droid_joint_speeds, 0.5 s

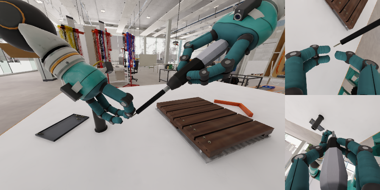R joints 98 93 -81 128 -48 39 4, 399 -121 234, 6 74 -67, -83 -34 -44, 18, tips 0 -18 144, 12 17 146, -12 18 146. L joints 104 66 -97 124 -82 28 -55, 395 16 124, 0 -64 -77, -59 -62 52, 8, tips 0 13 129, 12 -12 131, -12 -12 131. Torso joints 437. Base. Head -4 20. Camera 197 -7 255, 94 -7 -34, -8 -100 0

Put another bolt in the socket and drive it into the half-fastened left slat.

[0.34, -0.35, 0.06, -0.40, -0.51, 0.85, -0.36, 0.97, 0.000, 0.000, 0.000, 0.000, 0.000, 0.000, 0.000, 0.000, 0.000, 0.00, 0.21, 0.03, -0.11, 0.18, 0.40, -0.51, 0.94, 0.000, 0.000, 0.000, 0.000, 0.000, 0.000, 0.000, 0.000, 0.000, 0.000, 0.000, 0.000, 0.000, 0.00, 0.00]
